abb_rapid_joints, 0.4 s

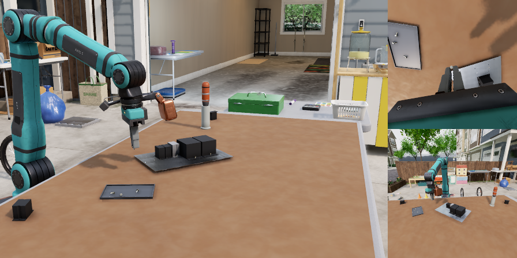R joints 20 -1 111 2 68 -58, 602 -189 102, 4 3 -100, -61 79 0, 6. Camera 1116 -1372 475, -25 94 -25, 97 26 0
MoveAbsJ [20.1,-1.1,111.3,2.3,68.0,-58.4], vmax, fine, tool0;
g_MoveTo 6.0;

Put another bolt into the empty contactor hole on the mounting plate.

MoveAbsJ [14.6,-1.0,111.3,-5.0,71.2,-68.7], vmax, fine, tool0;
g_MoveTo 0.0;
